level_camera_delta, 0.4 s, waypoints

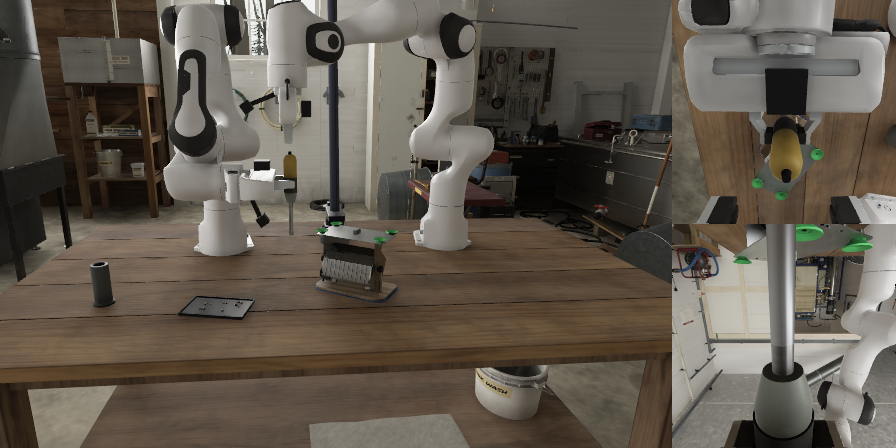R -109 196 1085, 100 1 9, -9 0 100, 32. L -109 89 1083, 0 100 0, -9 0 100, 59. Camera 473, 0 27 96, 100 -1 0

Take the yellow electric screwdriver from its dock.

R500500500500500500468 L503562501500500500493
